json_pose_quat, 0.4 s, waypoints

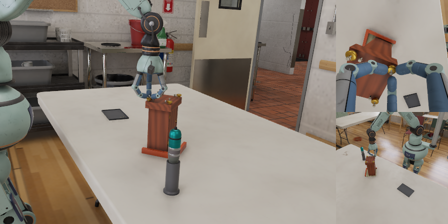R 461 -249 205, 0 0 -100, -56 83 0, 18, tips 0 -17 132, 14 8 132, -15 9 133. Base. Camera -50 -1214 494, 50 81 -29, 86 -51 6
{"arm": {"position": [0.461, -0.249, 0.205], "rotation": [0.001, 0.290, -0.957, -0.002], "gripper": 0.018, "thumb": [0.000, -0.017, 0.132], "index": [0.014, 0.008, 0.132], "middle": [-0.015, 0.009, 0.133]}, "base": [0.000, 0.000, 0.000]}

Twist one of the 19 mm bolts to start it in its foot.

{"arm": {"position": [0.462, -0.250, 0.205], "rotation": [0.000, 0.290, -0.957, -0.001], "gripper": 0.007, "thumb": [0.000, -0.012, 0.132], "index": [0.010, 0.006, 0.132], "middle": [-0.009, 0.005, 0.133]}}
